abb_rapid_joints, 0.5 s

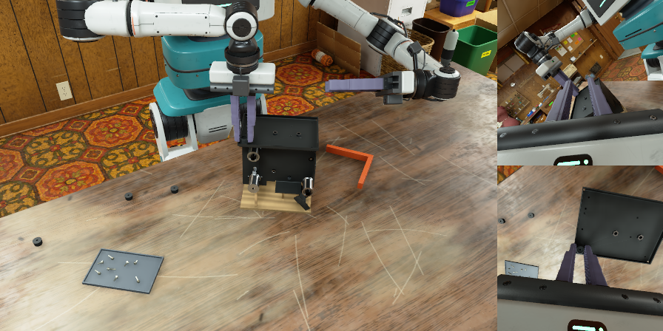R joints 104 22 -97 93 -77 88 -83, 460 -64 213, 1 0 -100, 45 89 1, 17. L joints 50 44 -43 69 149 -97 -120, 445 158 281, -34 -94 0, -78 28 -56, 32. Torso joints 343. Base. Camera 1245 -359 798, -73 28 -63, 37 93 -1
T_ROB_R: MoveAbsJ [104.4,22.2,-97.0,93.2,-77.3,87.5,-83.0], vmax, fine, tool0;
T_ROB_R: g_MoveTo 17.3;
T_ROB_L: MoveAbsJ [50.2,44.5,-43.5,69.4,149.2,-97.4,-119.6], vmax, fine, tool0;
T_ROB_L: g_MoveTo 32.4;
Set_torso [342.6];
Set_base [0.0,0.0,0.0];

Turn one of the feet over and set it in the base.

T_ROB_R: MoveAbsJ [104.1,22.3,-97.2,93.4,-77.6,87.2,-82.9], vmax, fine, tool0;
T_ROB_R: g_MoveTo 29.3;
Set_base [-0.2,0.0,0.0];
